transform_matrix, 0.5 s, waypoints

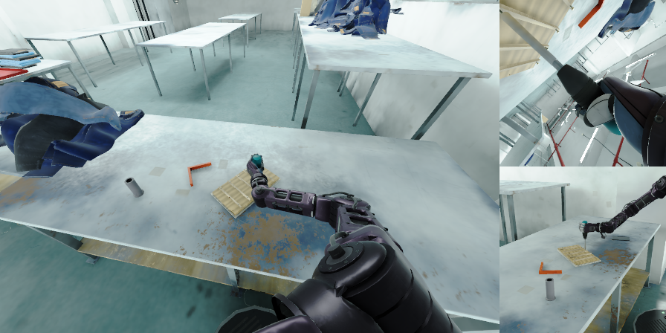R 547 -398 184, 42 -91 -1, 90 42 -6, 0, tips 14 38 101, 18 44 103, 4 40 101, -10 42 102, -23 53 92. Base. Head -34 44. Camera 118 -48 693, 59 -40 -70, -56 -83 0
matrix: -0.057 0.904 0.424 0.547 -0.016 0.424 -0.906 -0.398 -0.998 -0.058 -0.010 0.184; gripper: 0.000; thumb: 0.014 0.038 0.101; index: 0.018 0.044 0.103; middle: 0.004 0.040 0.101; ring: -0.010 0.042 0.102; little: -0.023 0.053 0.092
base: 0.000 0.000 0.000
head: -0.594 0.776

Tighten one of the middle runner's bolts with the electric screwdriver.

matrix: -0.059 0.903 0.425 0.548 -0.018 0.424 -0.905 -0.398 -0.998 -0.061 -0.009 0.180; thumb: 0.019 0.058 0.091; index: 0.016 0.022 0.090; ring: -0.010 0.043 0.102; little: -0.022 0.052 0.092
